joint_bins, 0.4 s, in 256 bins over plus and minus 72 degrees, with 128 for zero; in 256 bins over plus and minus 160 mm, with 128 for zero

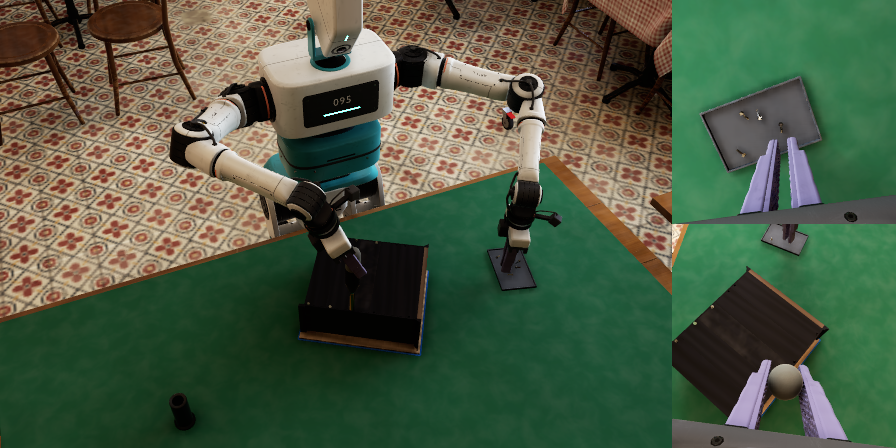R joints 115 34 -113 77 -49 73 124, 540 -123 1037, 0 41 -91, 100 1 0, 33. L joints 86 52 -106 84 -88 71 95, 505 329 804, -1 -3 -100, 89 -45 0, 11. Torso joints 353. Base. Camera 1446 -502 2160, -66 24 -71, 36 93 -2

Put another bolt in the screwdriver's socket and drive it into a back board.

128 128 128 128 128 128 128 2 128 128 128 128 128 128 128 22 128 128 128 128
